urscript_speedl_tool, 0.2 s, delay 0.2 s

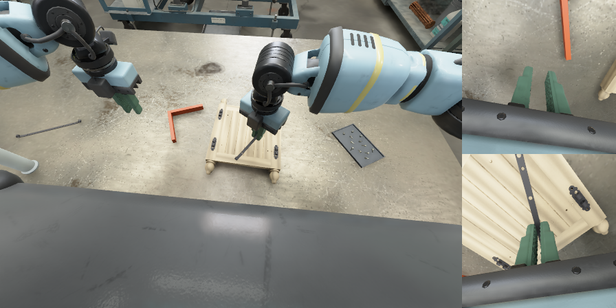R 78 407 276, 0 100 1, 77 0 -64, 7. L -266 339 316, 0 100 -1, 99 0 -15, 20. Base. Head 5 63. Camera 1249, 0 89 46, 100 0 0

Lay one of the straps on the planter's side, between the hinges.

speedl(in_tool([0.104, -0.070, 0.004, 0.02, 0.01, 1.20]), a=5) # right
rq_move(240) # right
speedl(in_tool([0.000, 0.000, 0.000, 0.00, 0.00, 0.00]), a=5) # left
rq_move(210) # left
set_base([0.000, 0.000, 0.00])
set_head([0.00, 0.00])
